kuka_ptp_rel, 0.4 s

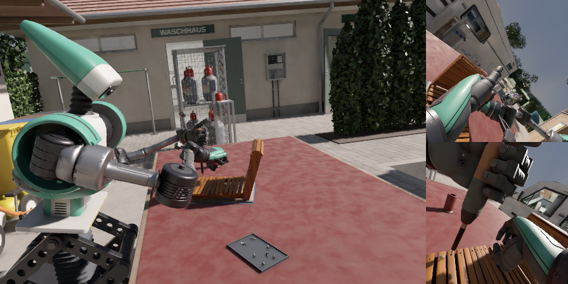R joints 79 6 -87 92 12 -50 76, 517 246 95, 28 41 -87, 75 47 46, 0, tips 18 36 106, 18 58 108, 7 43 74, -10 40 66, -22 39 60. L joints 2 46 19 110 139 -66 16, 432 240 248, -27 -96 10, -96 26 -6, 0, tips 67 -95 79, 22 -48 81, 5 -45 80, -11 -39 77, -29 -45 77. Torso joints 177. Base. Camera 361 -936 481, 11 97 -22, 99 -14 -9

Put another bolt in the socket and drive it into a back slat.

L: PTP_REL {A1 -0.30, A2 -0.57, A3 -0.07, A4 -0.18, A5 -0.50, A6 -0.49, A7 -1.29}
L: GRIP(0.2)
